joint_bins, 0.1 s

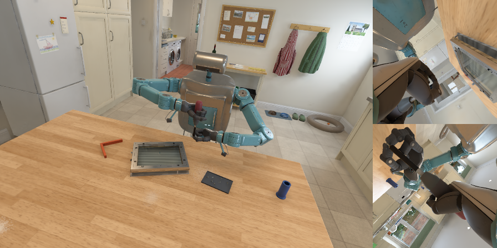R joints 115 31 -94 91 1 35 7, 568 70 1087, 55 84 -6, -84 55 -3, 0, tips 35 62 103, 19 35 71, 5 34 71. L joints 66 37 -50 97 132 -56 -152, 537 12 936, 50 -86 -14, 86 50 -1, 0, tips 18 -39 106, 19 -52 108, 7 -43 70. Torso joints 170. Base. Camera 1406 153 1501, -86 -18 -48, -26 96 10

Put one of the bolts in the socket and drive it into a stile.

128 128 128 128 128 128 128 0 128 128 128 128 128 128 128 128 128 128 128 128 128 128 128 128 0 128 128 128 128 128 128 128 128 128 128 128 128 128
